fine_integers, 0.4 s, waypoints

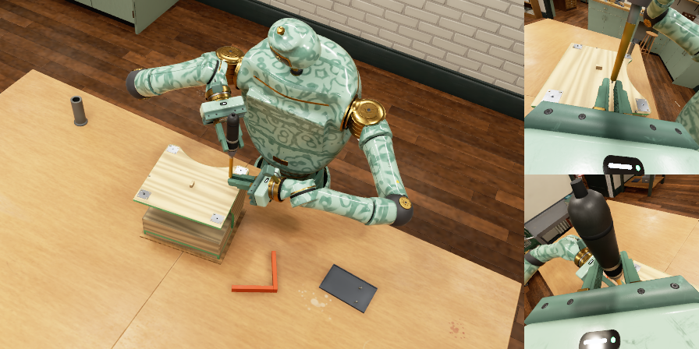R 529 -8 395, 59 66 -46, 74 -67 -1, 31. L 523 -1 254, 4 -96 -28, -100 -4 0, 9. Camera 1436 442 1442, -61 -24 -75, -45 89 8
52875,-810,39514,-21689,-9529,-13137,3139,52302,-82,25358,14507,-13917,10803,949

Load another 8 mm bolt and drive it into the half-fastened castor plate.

52831,-868,39547,-21680,-9526,-13158,2189,52095,4735,25961,14822,-13919,10428,975
